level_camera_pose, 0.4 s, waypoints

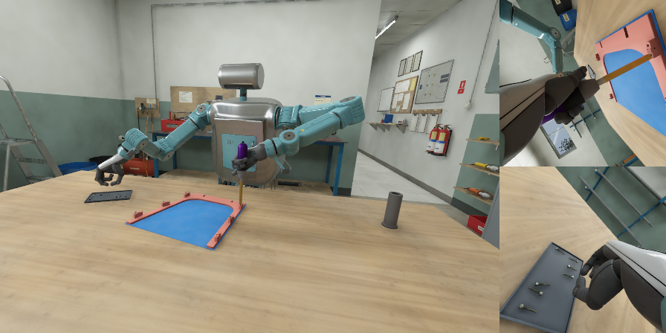R -553 322 872, 0 100 -8, -98 -1 -18, 0, tips 18 37 106, 18 57 108, 6 44 74. L -55 190 723, -65 36 -67, 70 -5 -71, 0, tips 64 -97 79, 21 -29 74, 5 -27 61. Base. Camera 353, 1 24 97, 100 -4 0
R362581468500600492402499482000t500500500i500500500m500500500 L486547431435536433570495429000t500500500i500500500m500500500 B500500500

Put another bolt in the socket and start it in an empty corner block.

Rm500501500 L491547429429530436569509428000t500501502i501499493m500495496
